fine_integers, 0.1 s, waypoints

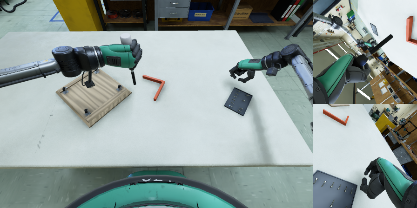R 583 -409 62, 0 0 -100, 71 71 1, 2, tips 17 35 106, 18 59 108, 7 44 74, -10 40 66, -21 39 60. L 531 62 279, 91 -41 -9, 42 89 15, 0, tips 35 -63 103, 20 -37 68, 6 -36 69, -9 -32 64, -22 -31 62. Base. Head 0 52. Camera 111 -4 562, 54 0 -84, 0 -100 0
58272,-40868,6236,12025,28992,83,194,1733,3472,10627,1812,5919,10818,663,4413,7388,-1011,4040,6602,-2118,3888,5954,53084,6206,27865,4738,15950,-2129,0,3479,-6348,10258,1993,-3728,6843,558,-3628,6917,-935,-3206,6394,-2225,-3060,6162,0,0,0,12,9075

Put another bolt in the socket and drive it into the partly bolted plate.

58212,-40600,6357,12155,29046,-6,117,1739,3453,10631,1873,5844,10810,661,4398,7356,-1002,4059,6529,-2093,3890,5979,53153,6551,27835,4724,15993,-2158,0,3452,-6557,10226,2029,-4619,5636,458,-4328,5817,-1057,-4109,5482,-2259,-3953,4936,83,-1900,11,27,9076
